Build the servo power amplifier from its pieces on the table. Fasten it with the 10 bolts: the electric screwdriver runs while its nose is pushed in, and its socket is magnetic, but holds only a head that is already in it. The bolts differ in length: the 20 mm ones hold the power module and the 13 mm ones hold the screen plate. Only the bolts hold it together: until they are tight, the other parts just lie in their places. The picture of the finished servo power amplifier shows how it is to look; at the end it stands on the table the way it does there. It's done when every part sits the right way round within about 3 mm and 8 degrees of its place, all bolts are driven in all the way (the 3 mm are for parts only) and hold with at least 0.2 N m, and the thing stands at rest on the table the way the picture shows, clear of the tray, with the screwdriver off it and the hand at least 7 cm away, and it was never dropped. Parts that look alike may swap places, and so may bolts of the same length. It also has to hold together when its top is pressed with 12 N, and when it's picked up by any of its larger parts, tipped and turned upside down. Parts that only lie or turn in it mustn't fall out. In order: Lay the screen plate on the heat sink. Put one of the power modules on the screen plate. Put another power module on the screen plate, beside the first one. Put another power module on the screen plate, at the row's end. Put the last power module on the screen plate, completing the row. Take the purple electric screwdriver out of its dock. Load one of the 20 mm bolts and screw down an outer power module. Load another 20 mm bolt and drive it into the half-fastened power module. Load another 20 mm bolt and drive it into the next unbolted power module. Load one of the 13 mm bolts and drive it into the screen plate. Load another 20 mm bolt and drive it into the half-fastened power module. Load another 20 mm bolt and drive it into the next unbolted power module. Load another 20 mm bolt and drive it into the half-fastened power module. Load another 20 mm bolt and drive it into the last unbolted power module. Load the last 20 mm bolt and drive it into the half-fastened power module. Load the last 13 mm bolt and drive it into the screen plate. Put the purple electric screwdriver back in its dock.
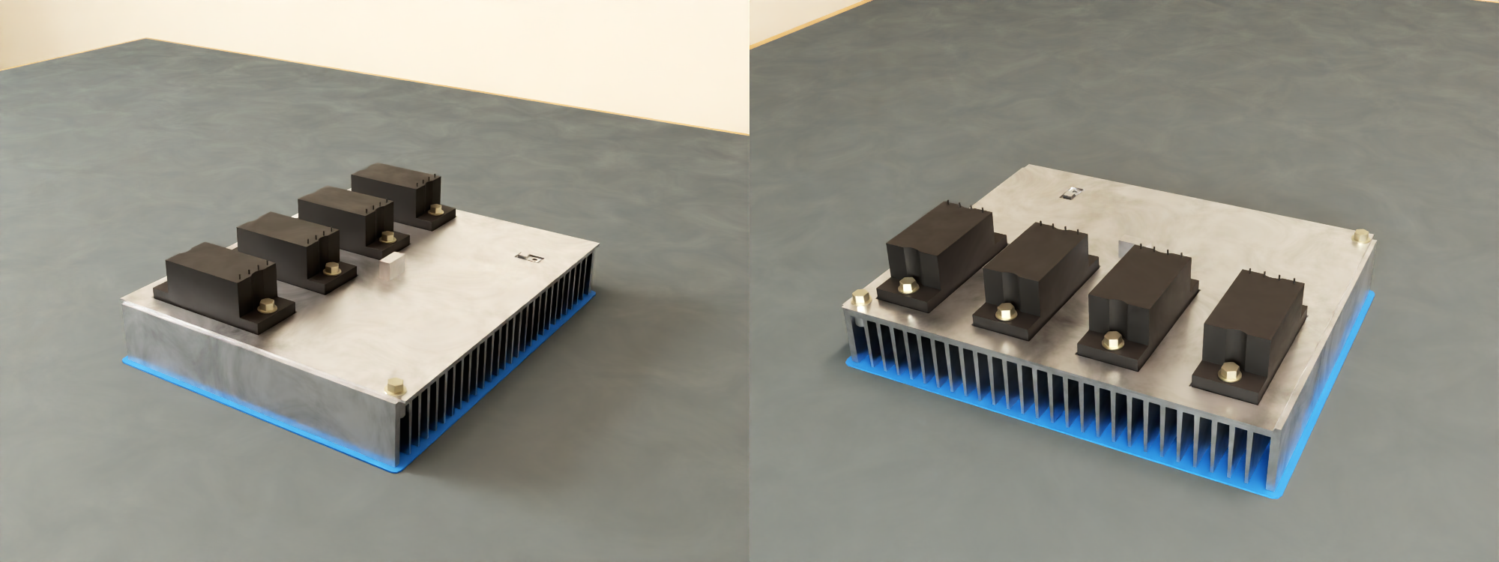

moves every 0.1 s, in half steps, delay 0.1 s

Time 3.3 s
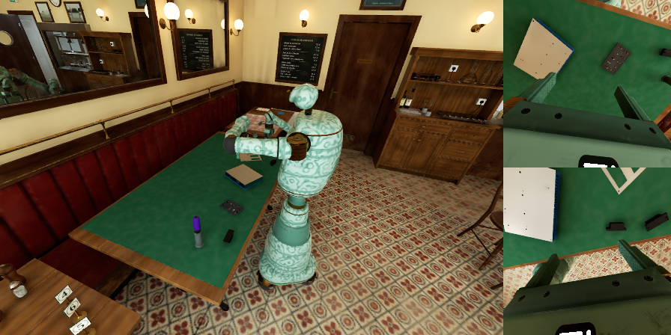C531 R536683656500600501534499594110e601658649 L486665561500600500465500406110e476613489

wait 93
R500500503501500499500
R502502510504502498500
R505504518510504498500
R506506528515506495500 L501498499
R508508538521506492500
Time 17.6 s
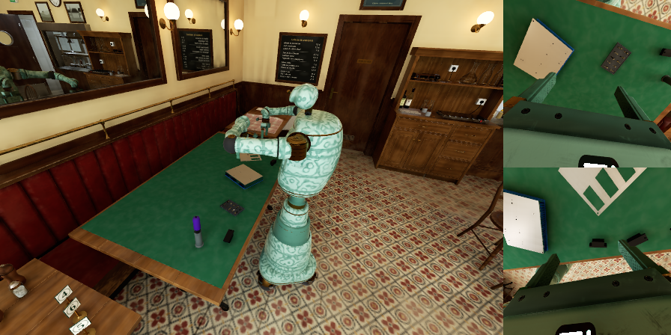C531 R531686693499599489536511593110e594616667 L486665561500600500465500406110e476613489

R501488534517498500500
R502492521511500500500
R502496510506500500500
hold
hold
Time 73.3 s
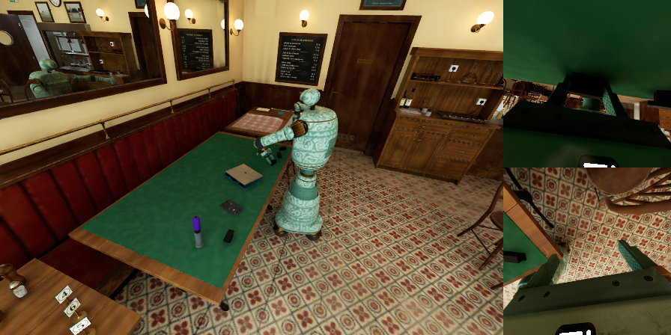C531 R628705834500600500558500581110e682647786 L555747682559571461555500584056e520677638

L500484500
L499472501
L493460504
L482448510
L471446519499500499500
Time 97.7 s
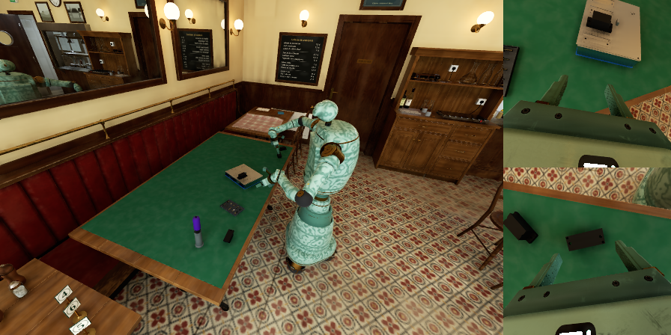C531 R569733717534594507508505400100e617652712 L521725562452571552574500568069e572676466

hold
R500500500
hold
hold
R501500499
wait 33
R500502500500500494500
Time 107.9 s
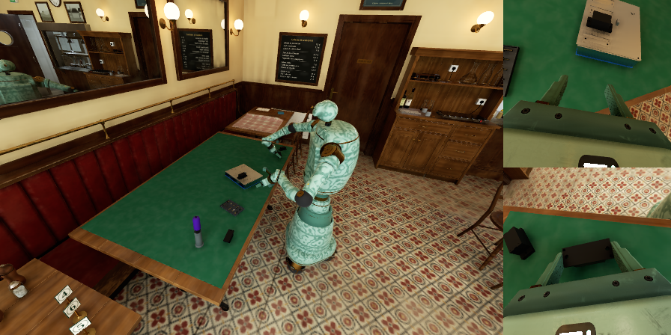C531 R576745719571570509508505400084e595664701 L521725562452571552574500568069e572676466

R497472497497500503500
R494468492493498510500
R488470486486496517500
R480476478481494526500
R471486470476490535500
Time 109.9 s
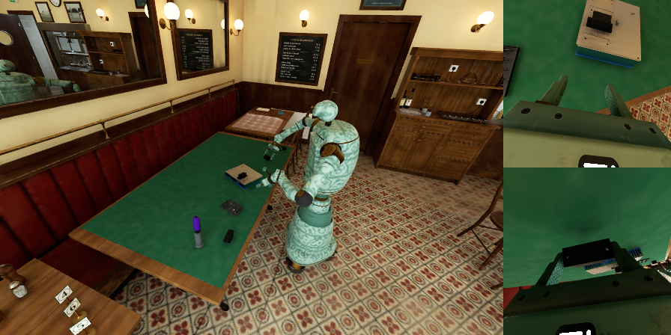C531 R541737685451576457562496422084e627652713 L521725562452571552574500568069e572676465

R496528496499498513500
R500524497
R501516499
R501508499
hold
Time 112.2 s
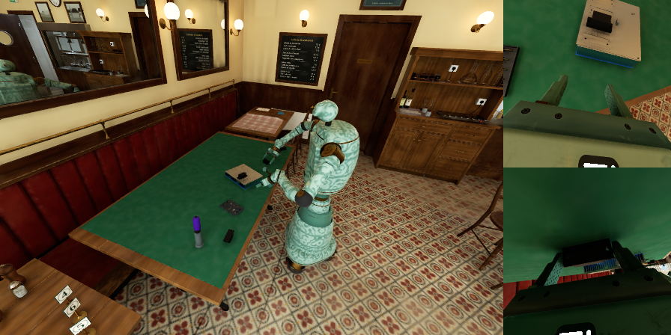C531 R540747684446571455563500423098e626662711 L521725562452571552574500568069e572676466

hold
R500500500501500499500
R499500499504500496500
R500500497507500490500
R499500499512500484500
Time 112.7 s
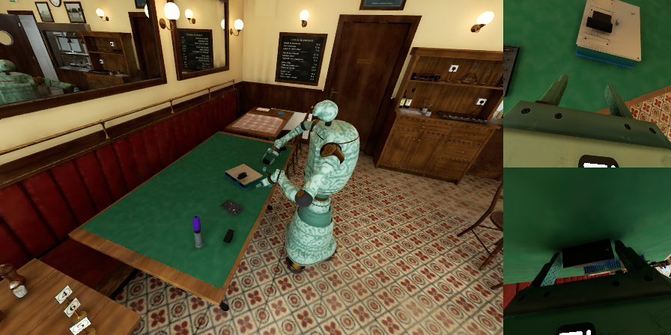C531 R539747683448573457563500423098e625661711 L521725562452571552574500568069e572676466

R500500497518498478500
R500500497522498474500
R499500499522500474500
R497500503519502477500
R499500501515500481500
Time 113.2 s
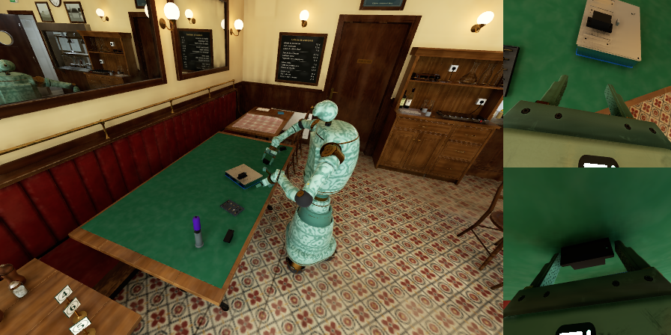C531 R539747683465589470564499423098e618658711 L521725562452571552574500568069e572676466

R499500499512500487500
R499500499507500493500
hold
hold
hold
R500498500
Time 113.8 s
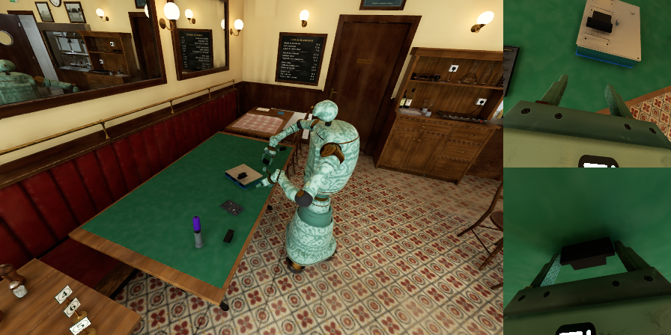C531 R538748683473593477564499423098e614658710 L521725562452571552574500568069e572676466

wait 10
R500500500501500499500
R501500499504500496500
R501500499508500488500
R501502499515500481500
R499500499522500474500
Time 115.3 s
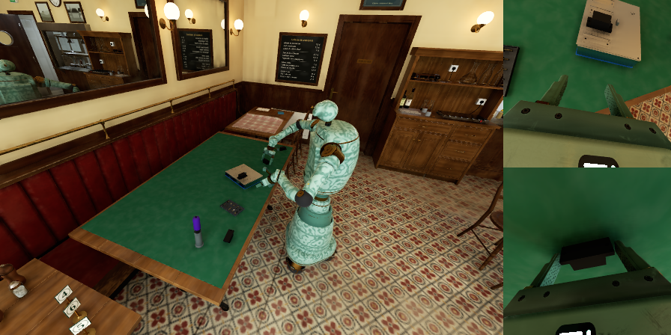C531 R539748683479596481564499423098e612659710 L521725562452571552574500568069e572676466

R499500499529500467500
R499498499530500462500e423502468
R500498500531500461500
R500496500534500461500
R500496500534500461500
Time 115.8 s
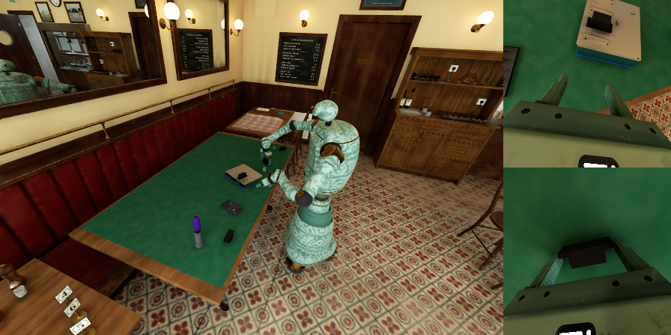C531 R539748683511599507563499423098e595660703 L521725562452571552574500568069e572676466

R500496500533500459500
R501496501533500459500
R500496500533500459500
R500496500530498465500
R499496499525498471500
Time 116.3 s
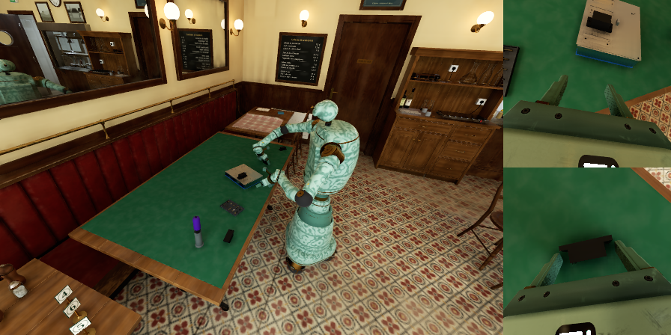C531 R538748683545582535563499422098e573662685 L521725562452571552574500568069e572676466

R501498499516500480500
R501498499511500488460
R503498500505500494460
R501500499501500499460
R500500500500498500460
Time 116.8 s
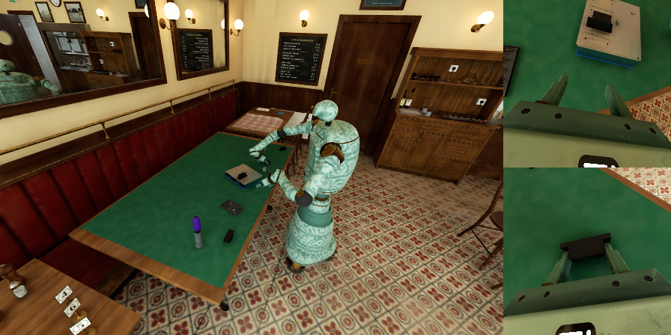C531 R539747683556571544563499422056e566665671 L521725562452571552574500568069e572676466

R500500500500498500490
R500500500500500500490
R500500500500500500490
hold
hold
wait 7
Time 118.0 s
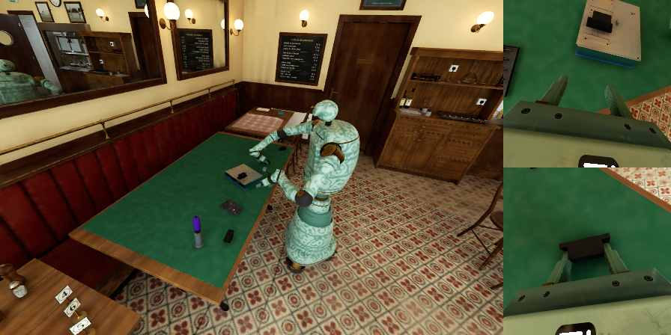C531 R538747683555570544563499423056e565665671 L521725562452571552574500568069e572676466

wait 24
R501494499
R501488499
R501476501
R501466501
R497456497503504506500
R490450490506508514500
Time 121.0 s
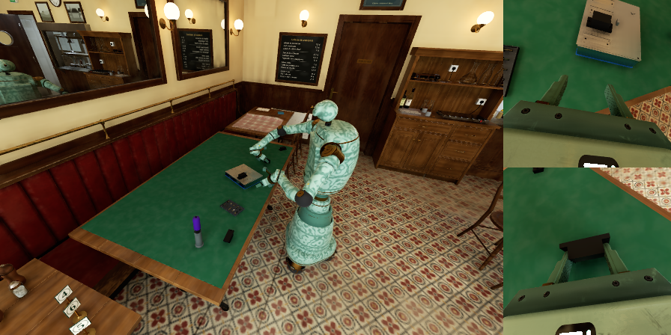C531 R539742683555571544563499423056e566661674 L521725562452571552574500568069e572676466

R480444481509512522500
R469442471512516531500
R459446459515520539500
R453452450518522545500
R449458441517524546500
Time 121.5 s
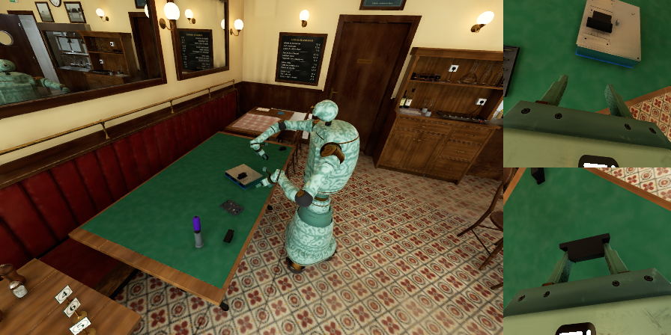C531 R531728677542578546550522416056e566651680 L521725562452571552574500568069e572676466

R446464438513526548500e484480479
R443472438511526549500e479478472
R440478435508526549500
R439482434507526548500e478490460
R437484432506526549500e475486451
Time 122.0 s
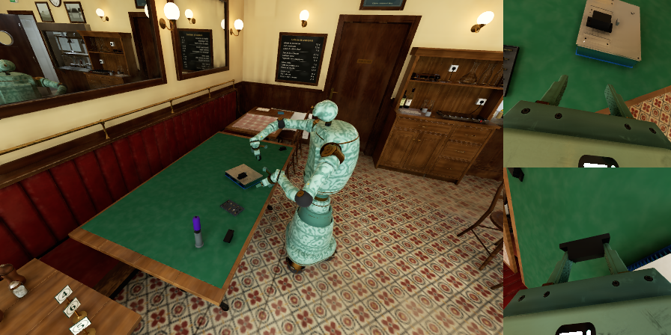C531 R516719660516586549513548413056e562646673 L521725562452571552574500568069e572676466

R434488433504526551500e477490448
R434492433501526551500e478492441
R433494434499526551500e480492437
R434496433496526551500
R436502434494524550500e487510435
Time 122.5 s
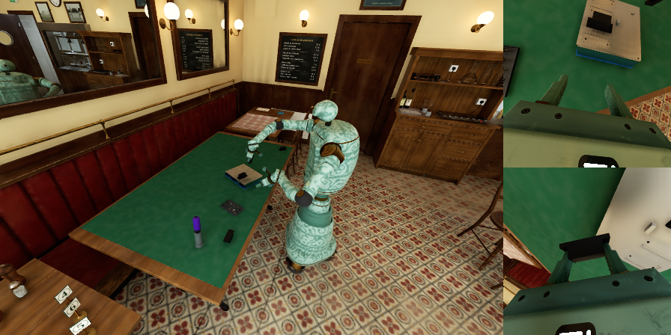C531 R498716641488585551468545417056e555643657 L521725562452571552574500568069e572676466

R437506435493524551500e489512430
R439512437492524550500e494518428 Le506506500
R443518441490522548500e498526424
R452522449491518541500
R463528457492512534500
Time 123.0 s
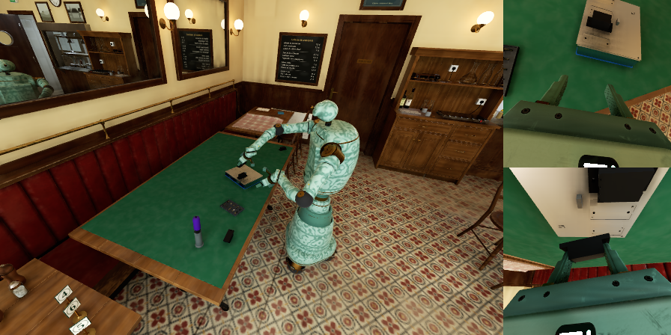C531 R480719624462577552434516427056e553648637 L521725562452571552574500568069e573677466

R478534474495508523500
R487538488498504514500
R494538497
R500532500
R501524501
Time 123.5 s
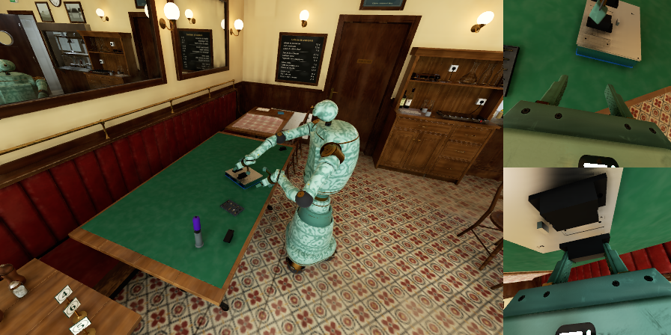C531 R474728617452571551427500432056e556659624 L521725562452571552574500568069e573677466

R503516500500500500500
R503508500
hold
hold
hold
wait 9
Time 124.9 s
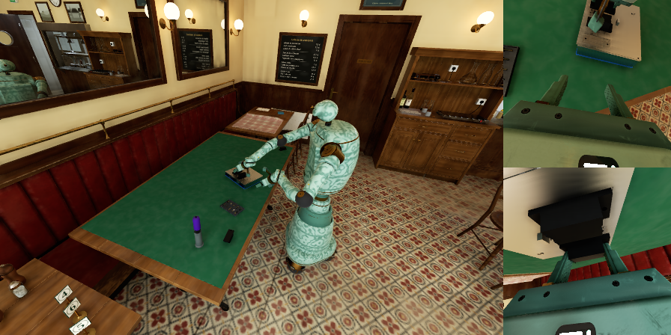C531 R474732617452571551427500432056e558663621 L521725562452571552574500568069e573677466

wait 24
R500500500
R500504500
R500508500
R500510500
R501510501
R501508501
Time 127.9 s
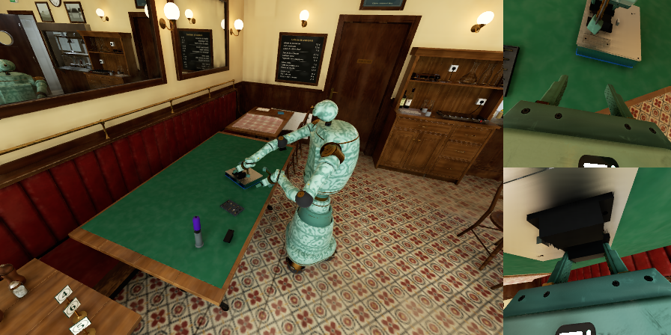C531 R474734617452571551427500432056e559665619 L521725562452571552574500568069e573677466

R501508501
hold
R499502501
R500500500
R504500498
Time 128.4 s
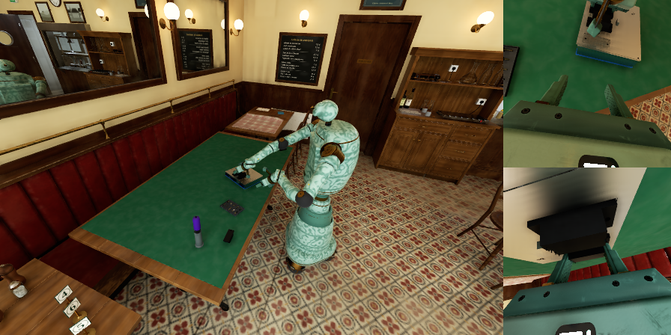C531 R474735617452571551427500432056e561667616 L521725562452571552574500568069e573677466

R504500501 L500500500
R502500504
R501500501
R501502499
hold
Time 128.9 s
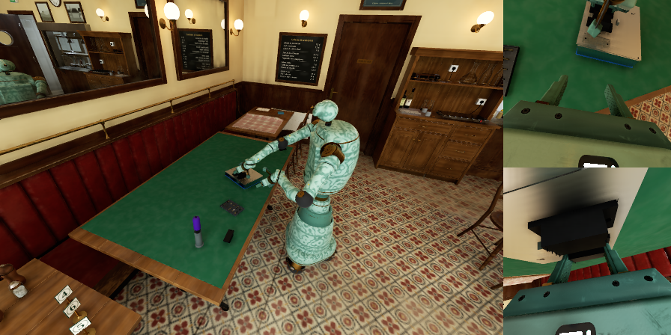C531 R474736617452571551427500432056e560666618 L521725562452571552574500568069e573677466

R503502503
hold
R501502501
R500502500
hold
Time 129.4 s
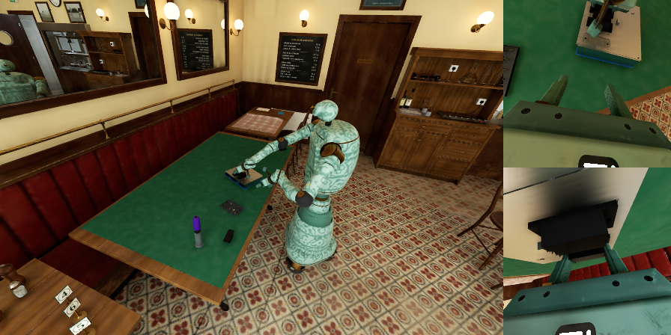C531 R474736617452571551427500432056e560666617 L521725562452571552574500568069e573677466

hold
hold
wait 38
R501504501499500499514
hold
hold
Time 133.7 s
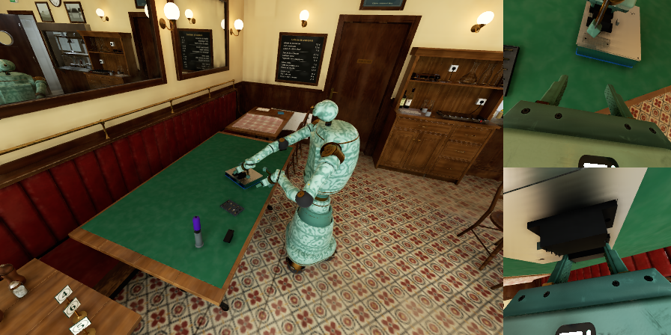C531 R474736617452571551427500432058e561667616 L521725562452571552574500568069e573677466

hold
hold
R501496499
R501492499
R501480501
R500470503
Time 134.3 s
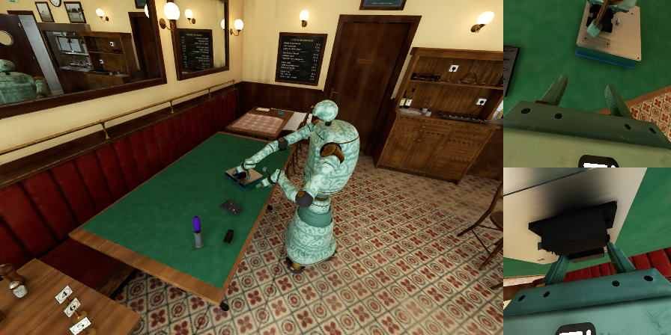C531 R474735617452571551427500432070e560666618 L521725562452571552574500568069e573677466

R499464504
R499462501
R499466501
R500476500
R500486500
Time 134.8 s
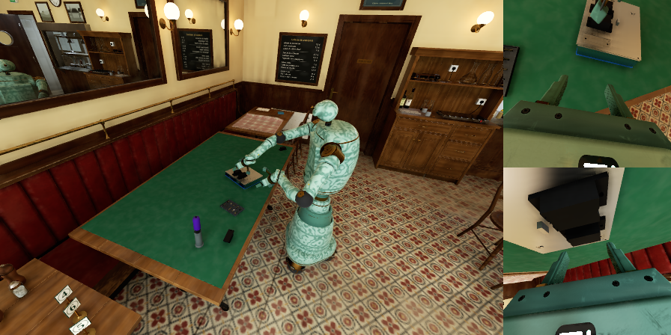C531 R474727618452571551427500432070e556658626 L521725562452571552574500568069e573677466

hold
hold
hold
R501500499
hold
hold
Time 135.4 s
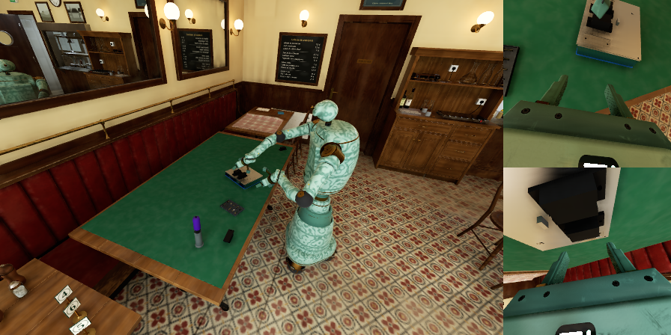C531 R474725618452571551427500432070e555657627 L521725562452571552574500568069e573677466

hold
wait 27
R500498508500498500500 L498498496501496499500
R499498521500496500500 L495498487505490494500
R497498541499492499500e490476548 L491498478510482487500
R496498560499488499500 L486500465511474480503
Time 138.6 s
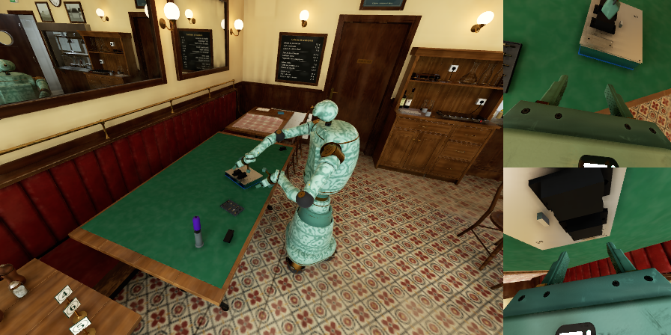C531 R474725621451572550429500430070e555656630 L520725560452571551570495571069e574676465

R498502575499484499500 L480500454515466476500
R500504585497482497500 L477500448518460473504
R497500588497480497500 L477500445518458470500
R495498586499480499500 L479498444518456470503
R494500588499480499500 L477496443518454473500
